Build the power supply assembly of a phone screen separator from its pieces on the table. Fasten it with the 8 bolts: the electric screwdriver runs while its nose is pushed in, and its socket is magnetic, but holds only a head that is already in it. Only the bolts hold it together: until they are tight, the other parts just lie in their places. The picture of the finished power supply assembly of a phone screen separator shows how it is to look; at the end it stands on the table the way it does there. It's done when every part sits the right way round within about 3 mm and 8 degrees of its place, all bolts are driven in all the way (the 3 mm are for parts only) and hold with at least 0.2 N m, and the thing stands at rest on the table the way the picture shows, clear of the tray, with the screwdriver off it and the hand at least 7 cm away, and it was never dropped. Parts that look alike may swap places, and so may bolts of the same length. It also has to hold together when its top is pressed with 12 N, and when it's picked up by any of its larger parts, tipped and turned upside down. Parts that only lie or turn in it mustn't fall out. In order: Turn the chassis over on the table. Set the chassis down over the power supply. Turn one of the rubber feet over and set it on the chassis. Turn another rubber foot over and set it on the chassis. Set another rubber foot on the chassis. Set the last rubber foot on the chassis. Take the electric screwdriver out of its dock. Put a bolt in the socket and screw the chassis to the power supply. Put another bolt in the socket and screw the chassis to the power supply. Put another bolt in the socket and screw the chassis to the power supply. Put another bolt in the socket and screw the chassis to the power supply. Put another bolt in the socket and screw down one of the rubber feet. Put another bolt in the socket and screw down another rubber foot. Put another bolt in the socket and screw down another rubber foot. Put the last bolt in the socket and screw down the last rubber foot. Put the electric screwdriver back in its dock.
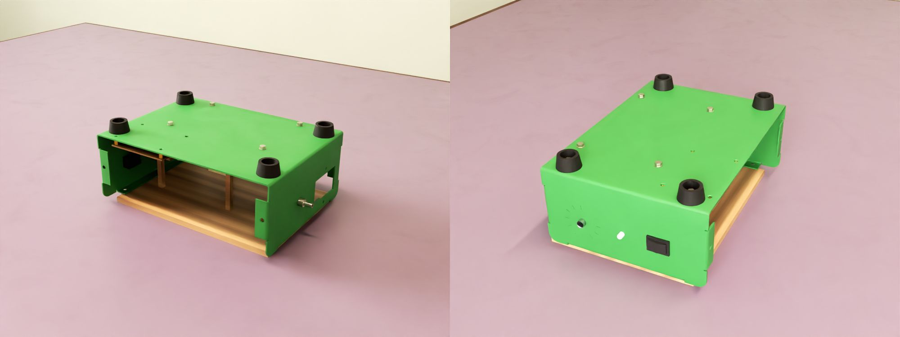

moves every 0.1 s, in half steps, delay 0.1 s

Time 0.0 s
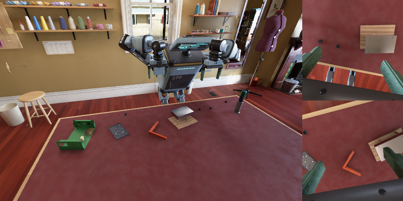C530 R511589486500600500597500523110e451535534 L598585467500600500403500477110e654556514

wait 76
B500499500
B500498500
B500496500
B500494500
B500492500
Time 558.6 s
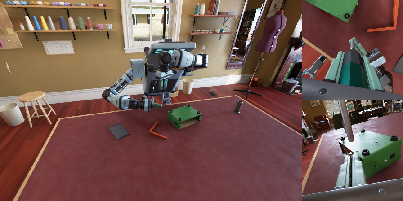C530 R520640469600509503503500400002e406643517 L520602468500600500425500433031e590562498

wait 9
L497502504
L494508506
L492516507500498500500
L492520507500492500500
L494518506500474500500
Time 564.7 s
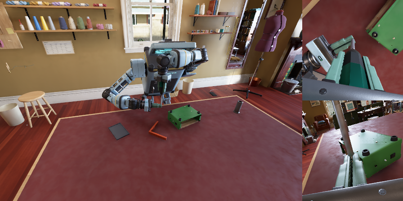C530 R519639469600509503503500400017e406643517 L518608469500600500578500438031e588554501

hold
hold
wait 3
R496498500 L500496500
R482496501 L498492501
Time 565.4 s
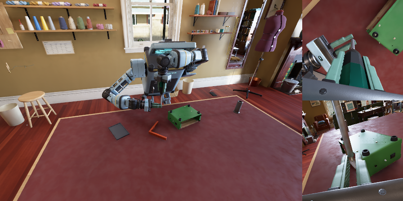C530 R519639469600509503503500400012e406643517 L518608469500600500578500438031e588554501

R468492499 L500488500
R452482499 L507486501500506500500
R436470501499500498528 L517486502500514500500
R426458502 L533490507500528500500
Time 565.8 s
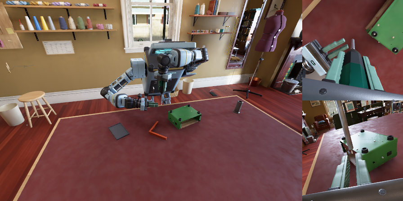C530 R511636469600509503503500400012e402639520 L519606469500600500576501435031e589554502

R420452503e462456539 L549496510500540500500
R416448501 L567502513500554500500
R416446501 L579506516500566500500
R423448501 L586508519502570499500e585516510
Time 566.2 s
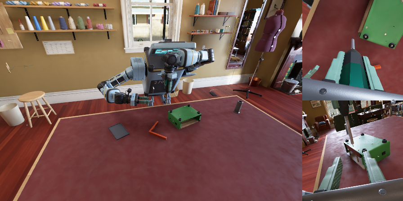C530 R490624469600509503503500400040e392628531 L533606472499600500543500410031e605556502

R434456504 L586510519502570499500
R452468504 L586510519500572500500
R470478500 L588508515500572500500
R486490499 L588508515502572499500
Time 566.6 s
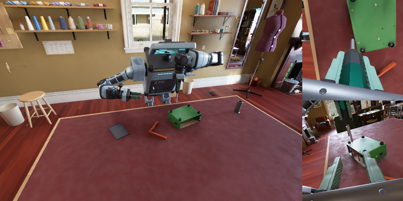C530 R480617470600509503503500400040e391627536 L550608476500600500497500400031e619560505

R495498498 L586508514502572499500e573526528
L581512515500570500500
L576514513499566498500
L563514511501554497500
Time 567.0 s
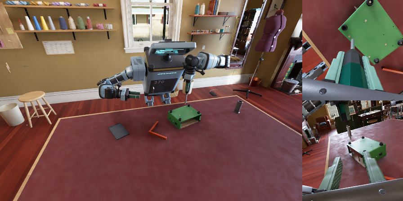C530 R479616470600508503503500400040e391627537 L569611479500600500446500416031e636567511

R500500500 L547510506502540499500
L528508505500526500500
L513506502500512500500
L503504501500504500500
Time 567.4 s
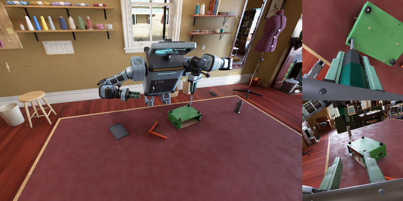C530 R479616470600508503503500400040e391627537 L578614481500600500425501433031e645573516

L500500500
hold
hold
L500498500
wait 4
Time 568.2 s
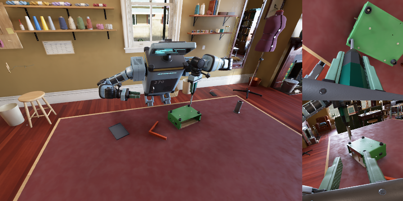C530 R479617470600508503503500400040e391627536 L578614481500600500425501434031e645573516

hold
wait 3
L497498504
L494500506
L493500508
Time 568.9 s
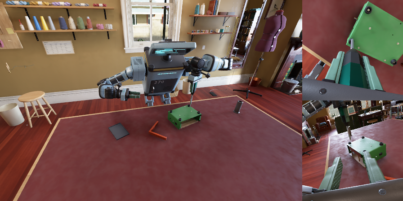C530 R479617470600508503503500400040e391627536 L578614481500600501425501434031e645573516

L494500510
L493502508
L494504506
L497506504
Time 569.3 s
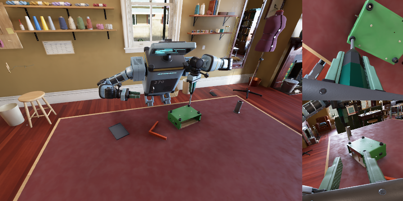C530 R479617470600508503503500400040e391627537 L576615483500600500425501434031e645573515

L501506502e502496504
L501504502
L500504500
L500504500
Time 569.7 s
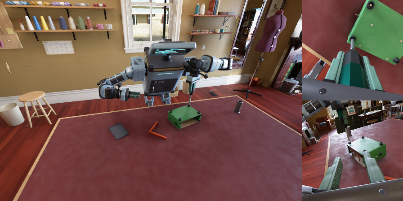C530 R479617470600508503503500400040e391627536 L576616483500600500425501434031e645573516

L500502500
L500502500
hold
hold
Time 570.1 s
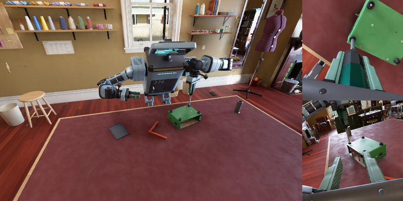C530 R479617470600508503503500400040e391627536 L576617483500600500425501434031e645573516

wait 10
L498500501
hold
L498502501
L498504501
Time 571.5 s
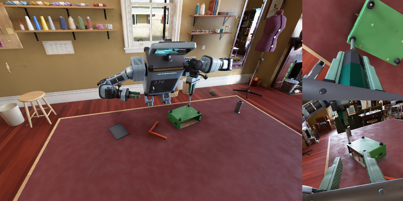C530 R479617470600508503503500400040e391627536 L576618483500600500425501434031e645573515

L500504500
L500504500
L500498500
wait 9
L499500498
L501500497
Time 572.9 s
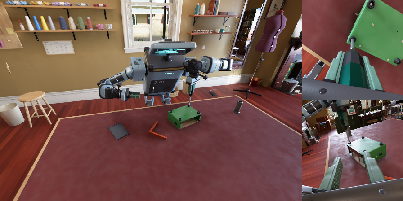C530 R479617470600508503503500400040e391627536 L576618483500600500425501434031e645574515

L502502499
L502502499
hold
L501500502
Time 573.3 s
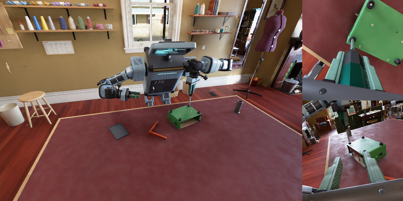C530 R479616470600508503503500400040e391627536 L576619483500600501425500434031e645574515

L499500503
hold
L496500500
hold
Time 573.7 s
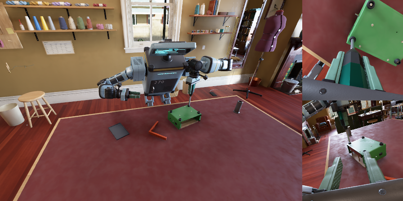C530 R479617470600508503503500400040e391627536 L576619483500600500425500434031e645574515

L498502496
L500500496
L501500497
L502500499
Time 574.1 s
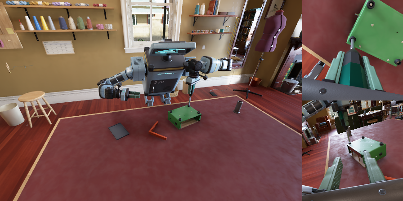C530 R479617470600508503503500400040e391627536 L576619483501600501425501434031e644574515

L503500501
L501500502
hold
hold
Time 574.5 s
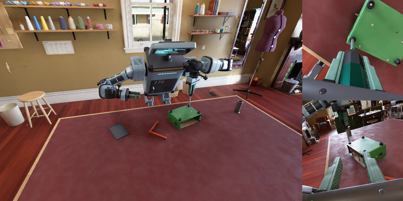C530 R479617470600508503503500400040e391627536 L576619483500600500425500434031e645574515

hold
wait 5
Le488608466
hold
L502500499
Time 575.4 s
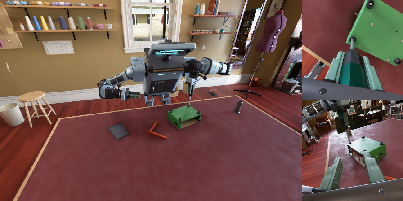C530 R479617470600508503503500400040e391628536 L576619483500600500425501434031e644581513

hold
hold
hold
hold
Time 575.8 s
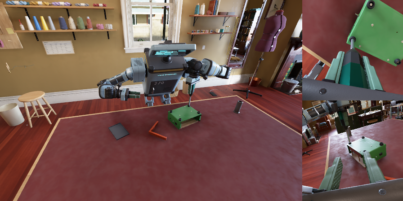C530 R479616470600508503503500400040e391629536 L576619483501600500425501434031e643587511

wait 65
L500504500
L500506500
L500508500
L500508500
hold
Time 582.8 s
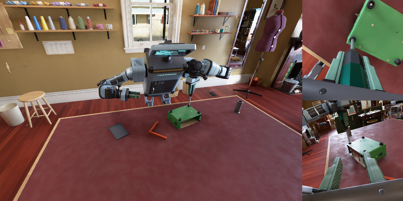C530 R479616470600508503503500400040e391629536 L576619483501600500425501434031e643588511

hold
L500508500
hold
L500506500
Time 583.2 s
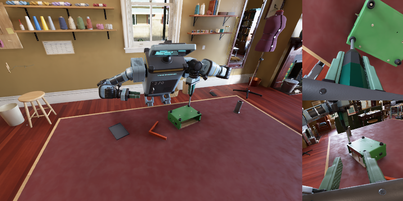C530 R479616470600508503503500400040e391629536 L576619483501600500425501434031e644588511

hold
hold
hold
hold
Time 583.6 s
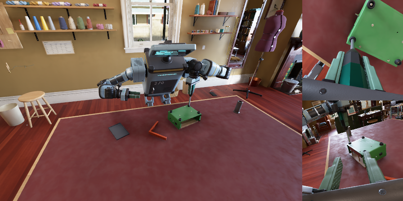C530 R479616470600508503503500400040e391629536 L576619483501600500425501434031e644588511

hold
hold
Le491542489
L500506500
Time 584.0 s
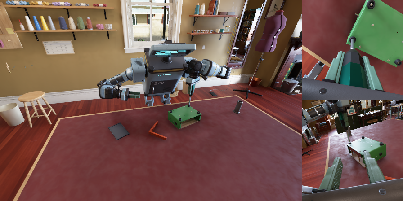C530 R479616470600508503503500400040e391629536 L576619483501600500425501434031e643591510

hold
hold
L500506500
hold
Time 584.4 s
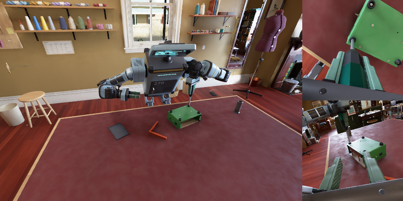C530 R479616470600508503503500400040e391629536 L576619483501600500425501433031e642593509

hold
hold
L500506500
hold
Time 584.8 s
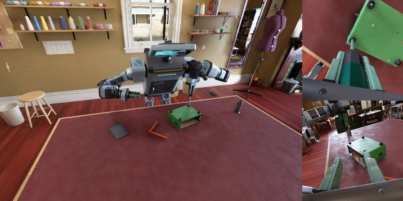C530 R479616470600508503503500400040e391629536 L576620483501600500425501433031e642593509

hold
L500506500
hold
hold
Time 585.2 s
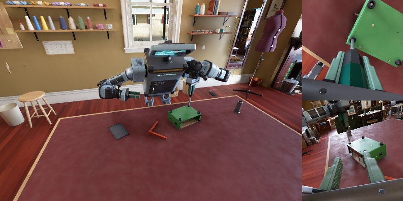C530 R479616470600508503503500400040e391629536 L576620483501600500425501433031e642593509

hold
L500506500
hold
hold
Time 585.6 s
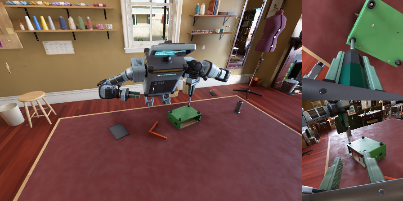C530 R479616470600508503503500400040e391629536 L576620483500600500425501433031e642593509

L500506500
hold
hold
L500506500
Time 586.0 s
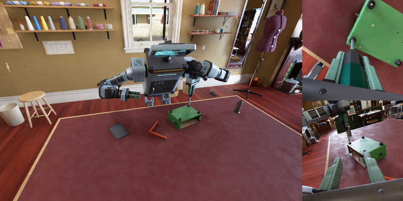C530 R479616470600508503503500400040e391629536 L576620483500600500425501433031e643593509

hold
hold
L499506498
hold
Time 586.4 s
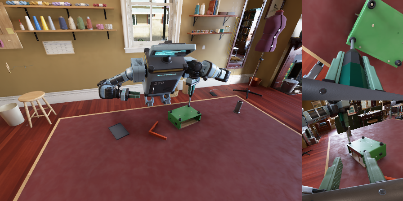C530 R479616470600508503503500400040e391629536 L576620483500600500426501433031e643593509

hold
L500506500
hold
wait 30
L500504500e504492503
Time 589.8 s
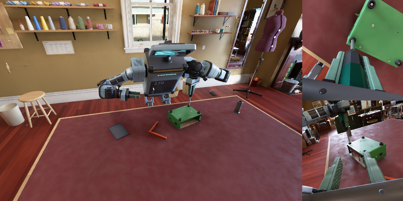C530 R479616470600508503503500400040e391629536 L576620483500600500425501433031e643593509

L500500500e505482504
Re501496502 L500494500e503478505
L500486500e504470507
L500476500e502460508
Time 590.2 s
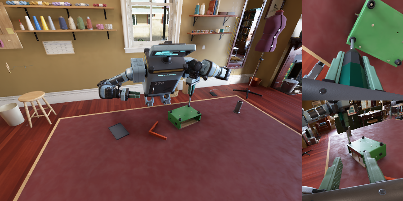C530 R479616470600508503503500400040e391629536 L576619483501600501425501434031e643588510

L504466500e505454513
L513460499e511450519
L533466502e523456533
L555470504e537454550
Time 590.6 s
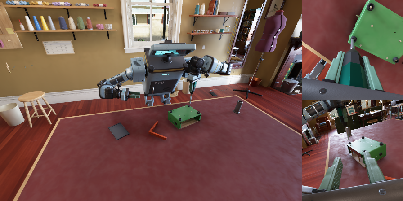C530 R479617470600508503503500400040e391629536 L579612483500600500425500434031e646578515

L576482506e548466563
L591486504
L600498504
L603500505e546518563
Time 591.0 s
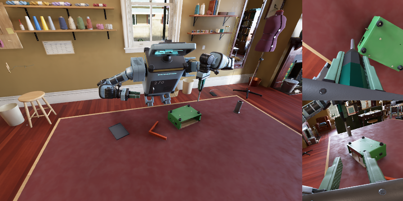C530 R479617470600508503503500400040e391628536 L596609484500600500425500434031e654575526

L603496505
L600494507
L601496506
L603500505
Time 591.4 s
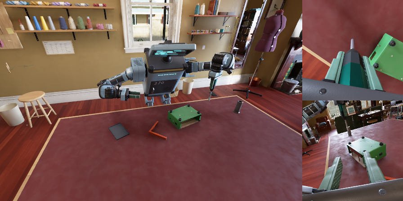C530 R479616470600508503503500400040e391629536 L618609485500600500425500434031e664579539

L602498503e521510550
L602498503
L602496503
L602496503
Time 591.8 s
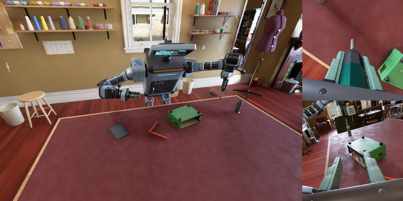C530 R479616470600508503503500400040e391629536 L644609486500600501425500434031e670584552

L600496504
L598496503
L597496502
L598496501e501494506
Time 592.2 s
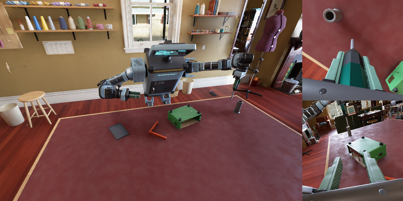C530 R479616470600508503503500400040e391629536 L663609487500600501425500434031e671585556

L593496499
L581498499
L562500500
L541496500
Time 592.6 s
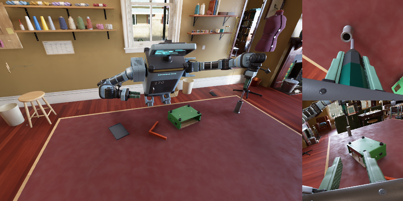C530 R479617470600508503503500400040e391628536 L683609488499600501425500434031e671585557

L521496497
hold
L500498500
hold
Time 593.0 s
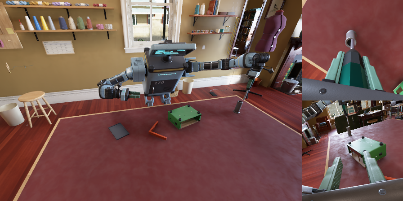C530 R479617470600508503503500400040e391628536 L687608488500600501425501434031e671584556

L500498500
hold
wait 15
L498500501
L494504506
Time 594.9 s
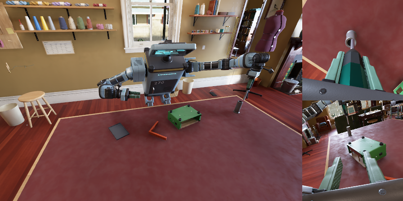C530 R479617470600508503503500400040e391628536 L687608488500600501425500434031e671584556

L492512511
L488522516
L488536516
L492550511
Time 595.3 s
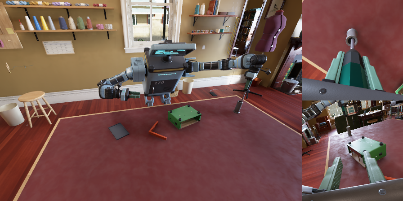C530 R479617470600508503503500400040e391628536 L685612490500600501425501434031e672586559

L497562506
L498566501
L500564500
L501560502
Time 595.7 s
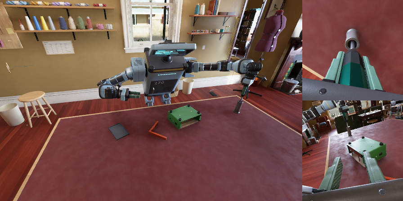C530 R479617470600508503503500400040e391628536 L684626491500600501425501434031e673591564

L499550503
L501536502
L501524502
L500516500
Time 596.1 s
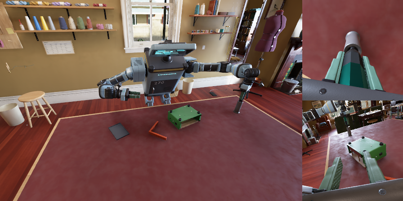C530 R479617470600508503503500400040e391628536 L684637491500600501425501434031e673594566

L500508500
L500504500
L500502500
hold
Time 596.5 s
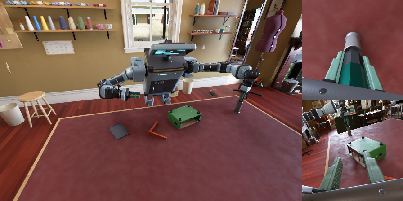C530 R479617470600508503503500400040e391628536 L684639491500600501425500434031e673594567

hold
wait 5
L498500501500500500519
hold
hold
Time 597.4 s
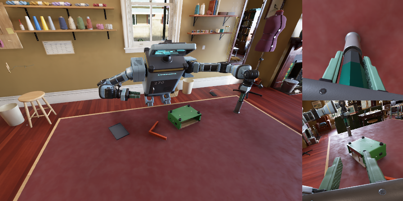C530 R479617470600508503503500400040e391628536 L684639491500600501425500434043e673594567

hold
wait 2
L502494499
L502484499
L500468500
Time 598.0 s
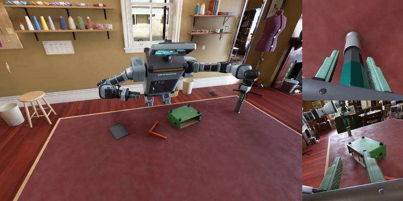C530 R479617470600508503503500400040e391628536 L685638491500600501425500434050e673594566

L498452501
L497436499e497478490
Re499504498 L497426499
L500424500e496476484
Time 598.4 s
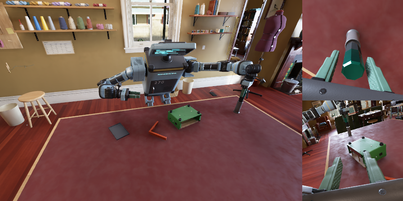C530 R479617470600508503503500400040e391628536 L684624491500600500425500434050e673591564

Re499506498 L499430503
L500440500e495474487
L500466500
L500476500
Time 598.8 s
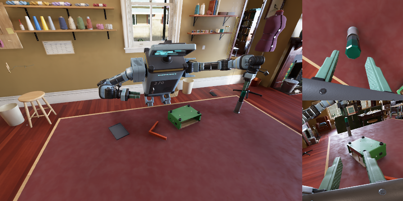C530 R479616470600508503503500400040e391629536 L684612492500600500425500434050e672588562

L500494500
hold
hold
hold
